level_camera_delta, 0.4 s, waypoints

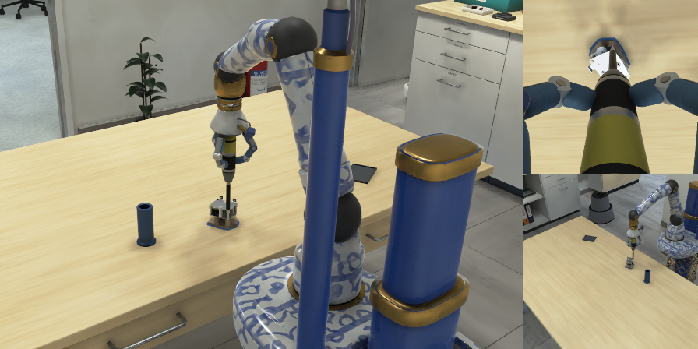R -61 699 1514, 0 100 1, -100 0 -9, 29, tips 0 -22 131, 23 11 131, -16 11 131. Base. Camera 884, 1 43 90, 100 -3 0

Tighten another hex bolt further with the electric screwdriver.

R500496500499500500485t500514491i478489485m519488484 B500500500
